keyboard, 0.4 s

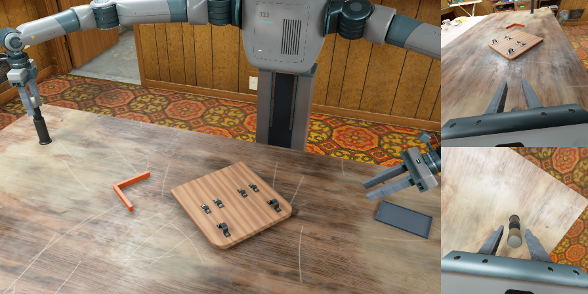R -703 703 1288, 1 100 0, -2 0 100, 60. L 423 758 867, -80 59 7, 8 -1 100, 40. Base. Camera 857, -1 57 82, 100 1 0

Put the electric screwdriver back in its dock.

R> d6 r75 s1
